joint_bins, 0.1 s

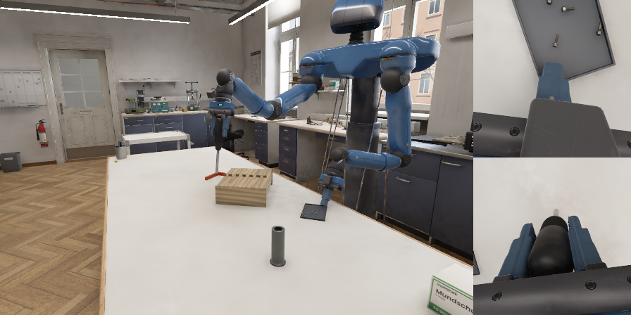R joints -3 64 60 6 -106 154, 771 -158 345, 29 12 -95, 51 -86 5, 38. L joints -28 -18 120 -14 -76 28, 408 103 22, 49 0 -87, 1 -100 0, 0. Torso joints 635. Base. Camera 1428 722 501, -63 -74 -23, -76 65 -2

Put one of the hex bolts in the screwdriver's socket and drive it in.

128 128 129 128 127 128 76 124 124 131 126 128 132 1 128 128 128 128
